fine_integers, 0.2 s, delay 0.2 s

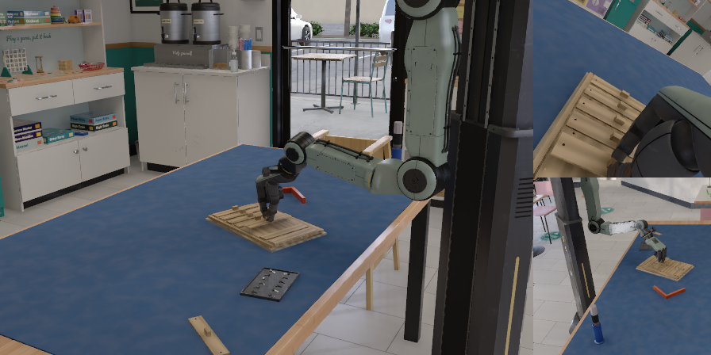R 342 -375 49, 3 -5 -100, 26 -96 5, 0, tips 19 44 149, 22 65 150, 8 54 76, -13 51 68. Base. Camera 741 1207 637, -23 -93 -28, -97 24 -1
34184,-37528,4927,30639,4124,376,0,1933,4359,14876,2236,6488,15031,845,5364,7612,-1338,5140,6760,0,0,0

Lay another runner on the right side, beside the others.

34180,-37538,4518,30628,4052,336,0,2216,6261,14182,2481,4736,14359,819,5315,7651,-1334,5061,6807,-34,1,-1
